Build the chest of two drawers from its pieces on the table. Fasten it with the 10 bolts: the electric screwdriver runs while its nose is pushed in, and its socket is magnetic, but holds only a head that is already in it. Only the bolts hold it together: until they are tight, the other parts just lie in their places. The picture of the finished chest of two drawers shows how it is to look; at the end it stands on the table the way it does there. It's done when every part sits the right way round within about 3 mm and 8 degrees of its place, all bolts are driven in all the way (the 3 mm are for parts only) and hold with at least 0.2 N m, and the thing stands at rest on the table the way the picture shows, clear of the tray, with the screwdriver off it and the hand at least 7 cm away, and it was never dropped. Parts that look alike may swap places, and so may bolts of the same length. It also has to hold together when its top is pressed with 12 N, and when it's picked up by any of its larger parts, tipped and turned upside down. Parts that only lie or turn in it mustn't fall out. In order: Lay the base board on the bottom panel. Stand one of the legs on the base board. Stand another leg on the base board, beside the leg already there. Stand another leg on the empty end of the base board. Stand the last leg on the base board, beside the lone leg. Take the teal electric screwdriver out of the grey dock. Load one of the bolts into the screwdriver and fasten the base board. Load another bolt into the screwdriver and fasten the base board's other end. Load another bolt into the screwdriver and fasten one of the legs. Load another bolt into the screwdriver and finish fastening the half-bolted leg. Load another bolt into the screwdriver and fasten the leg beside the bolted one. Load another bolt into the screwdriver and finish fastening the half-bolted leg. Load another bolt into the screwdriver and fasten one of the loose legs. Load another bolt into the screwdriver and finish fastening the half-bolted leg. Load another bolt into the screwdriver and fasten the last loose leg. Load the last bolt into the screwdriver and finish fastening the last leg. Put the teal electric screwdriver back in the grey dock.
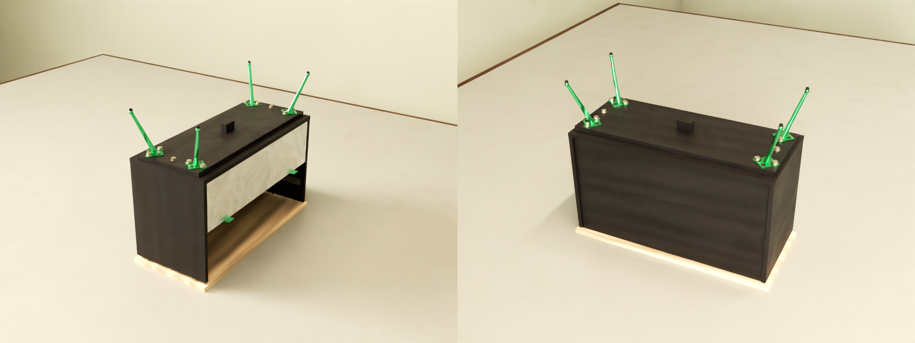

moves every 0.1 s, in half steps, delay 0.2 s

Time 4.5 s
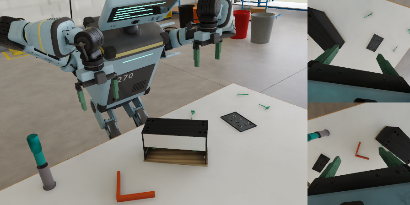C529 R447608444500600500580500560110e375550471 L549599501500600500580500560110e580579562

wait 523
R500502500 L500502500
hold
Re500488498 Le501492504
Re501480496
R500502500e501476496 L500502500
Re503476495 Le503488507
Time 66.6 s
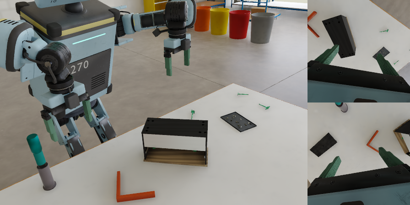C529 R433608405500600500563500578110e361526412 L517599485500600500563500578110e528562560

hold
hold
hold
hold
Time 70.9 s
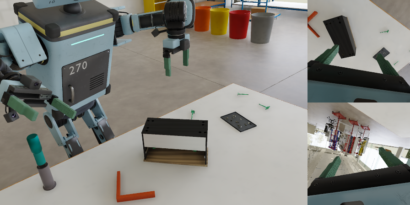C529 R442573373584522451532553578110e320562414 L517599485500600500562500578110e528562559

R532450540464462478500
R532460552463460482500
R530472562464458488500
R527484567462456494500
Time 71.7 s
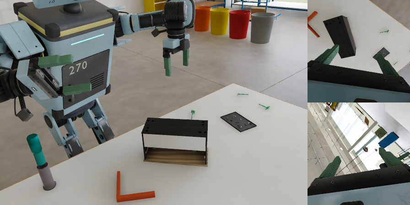C529 R454562397599493509502587550110e325573410 L517599485500600500562500578110e528561560

R505560564461458518500 Le502510498
R496548556459460520500e521490486
R492580547464464527500
R486568538457462528500e525486487
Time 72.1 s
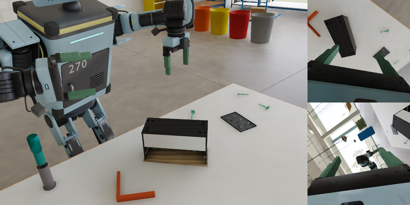C529 R456572411592511538480596521110e330575406 L517600485500600500562500578110e528562559

R480578524460466532500
R476574509462472535500e525486489
R470574498462476535500
R466564487462480535500e521482490
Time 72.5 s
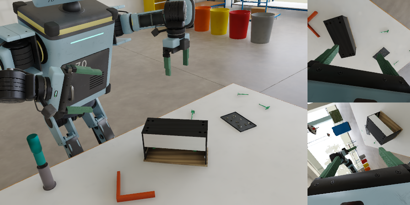C529 R451588416574544551457589484110e336572404 L517599485500600500562500578110e528561560

R464564478465482538500
R460552467465484538500e520478492
R457540460466488534500
R456536456468492534500e515476497
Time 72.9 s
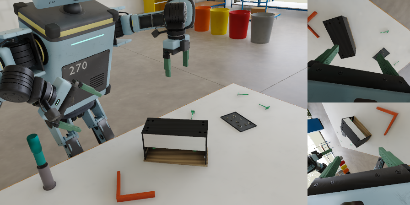C529 R443601411551574543440567456110e340568402 L517599485500600500562500578110e528562559

R457532454470494535500
R459520452471496531500e513478497
R459518454475498529500
R461504455476500526500e508482500
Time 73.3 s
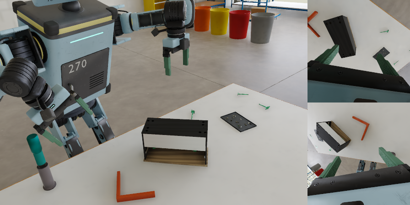C529 R434608402529592526430539440110e343564402 L517600485500600500562500578110e528561560

R464500458478500524500 Le500496500
R467500462481502522500e508480500
R470504467483502521500 Le502508498
R478486471483502513500e502478502
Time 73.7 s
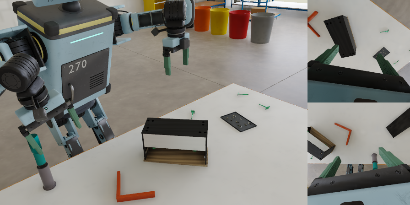C529 R425610392510599511424515436110e344561401 L517600485500600501562499578110e528562559

R476502478489502514500
R486490481490502508500
R488502487494502507500
R493500492497500503500
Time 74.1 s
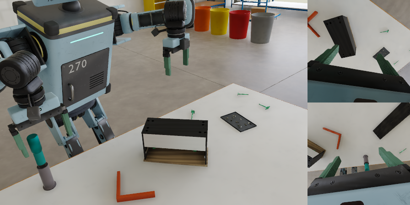C529 R421608387502600501423502437110e345558402 L517599485500600500562500578110e528561560

R498498498500500502500
hold
R500500502
hold
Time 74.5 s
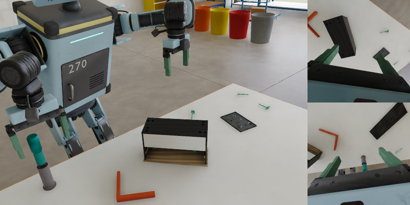C529 R420608386500600500423500437110e345558402 L517599485500600500562500578110e528561560

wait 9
R499504496500502500460
R492512488500506500460
R483526476500512500460
R472542459500520500460
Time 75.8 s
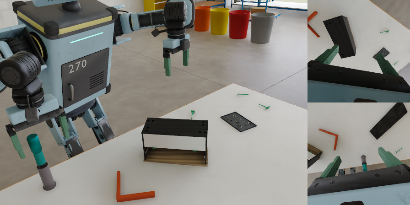C529 R420608385500600500422500438093e344559402 L517599485500600500562500578110e528561560

R464556447500528500472
R458564440500532500500
R454566437498534500500
R452566439498534500500
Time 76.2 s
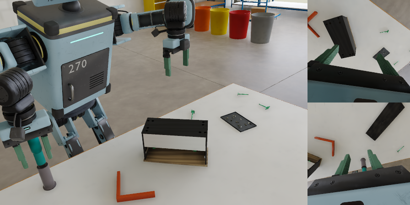C529 R414618376500600500412500452044e341563402 L517599485500600500562500578110e528561560

R452566439500534500500
R452566437500534500500
R453568435498532500500
R454570437498532500500e513508495
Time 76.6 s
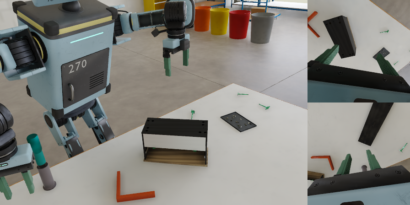C529 R403633362500600501403500476044e339568403 L517599485500600500562500578110e528561560

R456572437500534500500
R455568435498534500500
R453570435498532502500
R455568431498532500500
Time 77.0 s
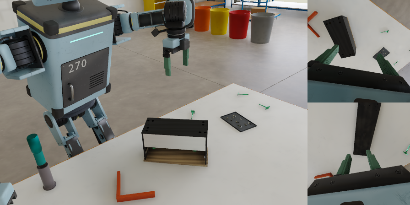C529 R393648349500600501400500501044e343570401 L517599485500600500562500578110e527561560

R462568437500530500500
R469562453500524500500
R480552469498518500500
R489536483
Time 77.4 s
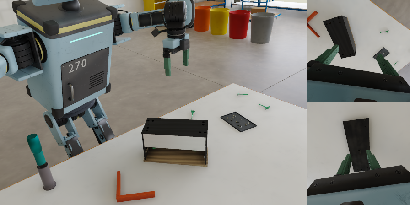C529 R383663335500600501403499524044e355579399 L517599485500600500562500578110e527561560

R497520495
R500508500
R502502500500502500500
hold
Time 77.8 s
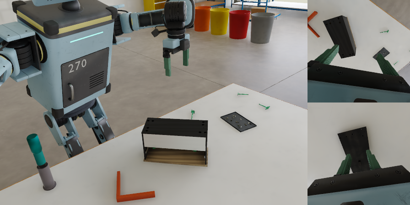C529 R381670332500600500404500530044e359584399 L517599485500600500562500578110e527561560

hold
hold
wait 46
R503504503
R506506511
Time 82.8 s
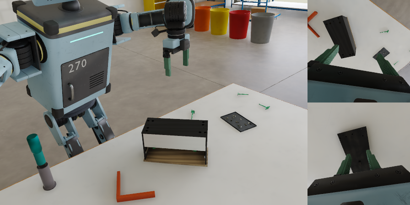C529 R381670332500600500405500530044e360584399 L517599485500600500562500578110e527561560

R509512522
R511516533
R516518540500498500500
R519518543
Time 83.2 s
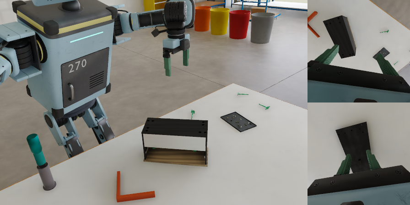C529 R383672336500600500405500530044e356582399 L517599485500600500562500578110e527561560

R519520537
R513522527
R507520516
R503516505e511502496
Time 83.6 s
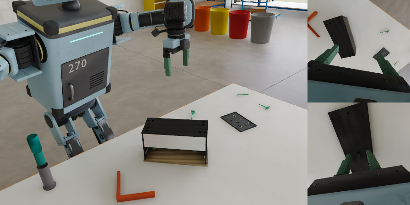C529 R387677344500600500404500530044e352581400 L517599485500600500562500578110e527561560

R502510498
R500502498500500502500
hold
R500500500500500500460
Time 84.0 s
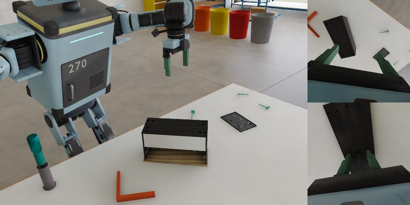C529 R387679345499600500404499530044e354582399 L517599485500600500562500578110e528561560

R500502500500500500460
R500500500500500500460
R500500500500500500472
hold
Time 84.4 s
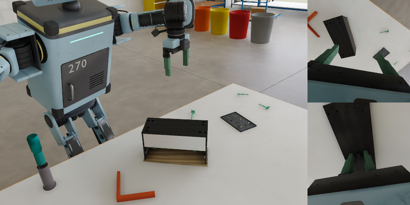C529 R387679345499600500404499530014e354582399 L517599485500600500562500578110e528561560

hold
hold
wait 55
R500492500 L502500509500494500500
R502482502 L506502520500486500500
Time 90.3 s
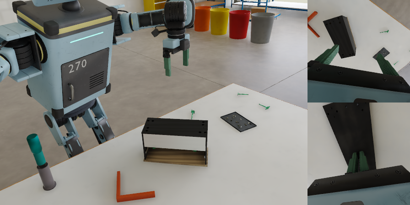C529 R387679345499600500404499530007e354582399 L517599485500600500562500578110e528561560

R507462508500496500500 L510504537500472500500
R512440513500492500500 L515508554500460500500
R521424517500484500500 L520508570500452500500
R528418520502478500500 L522508578500446500500
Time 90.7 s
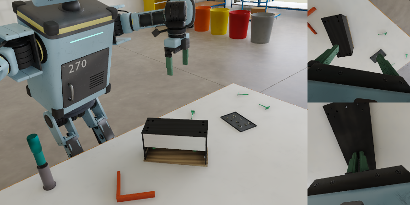C529 R388673346499600500404499528007e349577400 L518600491501600500550500587110e529562567

R536414524502476500500 L524510579500444500500
R537410528500474500500 L522512578500444502500
R538410531500474500500 L521512576500442502500
R540414533502474500500 L521510576502442500500
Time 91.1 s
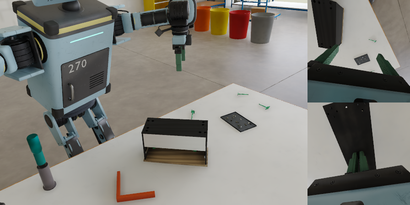C529 R395655350499600500401499512007e343571401 L523602508501600500511500599110e530564585

R549430539502474500500 L523508574502444500500
R558450545502474500500e513480497 L523506572500444500500
R571472552500474500500 L525508575500444500500e480500575
R580486556500474500500 L527510575502444500500
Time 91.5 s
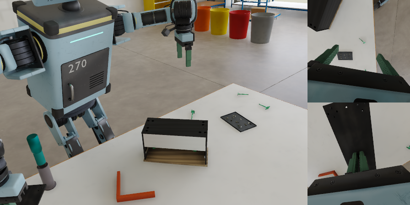C529 R404638358499600500400499492007e343566401 L528604524500600500468500595110e527566601

R584494557500474500500 L526510571500446500500
R582498556502472500500 L519510563500452500500
R582502558502472498500e559486492 L514510548500464500500
R583502561500474498500 L509508533502476500500
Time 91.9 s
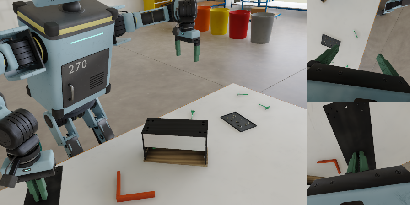C529 R421635370499600499404499472007e354565399 L533606540500600500433500574110e522567616

R587500560500474500500 L506504518502488500500
R587506560500474500500
R587502562500474498500
R581506569500474500500e575494504
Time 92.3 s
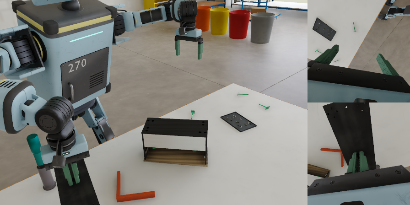C529 R440636383499600500412499453007e369563398 L535608546500600501422500562110e520566620

R578504566500474500500
R577498561500474500500
R580492558500474498500 L500496500498500500500
R579498560500474500500
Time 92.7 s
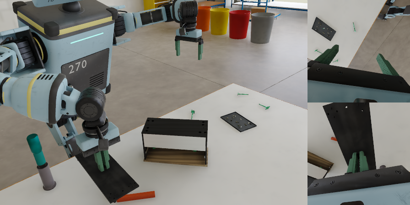C529 R458637397499600499423499437007e386562399 L535608546500600501422500563110e520567620

R579498560500472500500e580498527
R579498562500472498500
R581500562500474498500
R584502565500474500500
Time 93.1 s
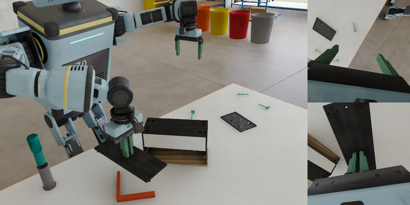C529 R475636410499600499437499422007e403562405 L535607546500600500422500563110e520567620

R586500566500474500500
R584502567500474498500
R579506568500474498500
R580506566500474500500
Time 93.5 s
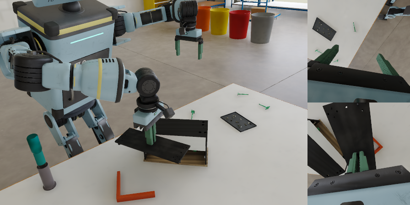C529 R493636425499600500454499411007e421565416 L535608546500600500422500563110e520567620

R577510560498474500500
R572512554498476498500
R557510541500482498500
R537504526500488498500
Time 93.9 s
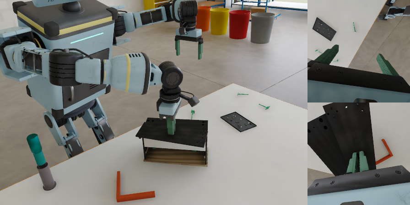C529 R510638438499600499472499404007e437570433 L535608546500600500422500563110e520567620

R518502512
R505500503
hold
hold
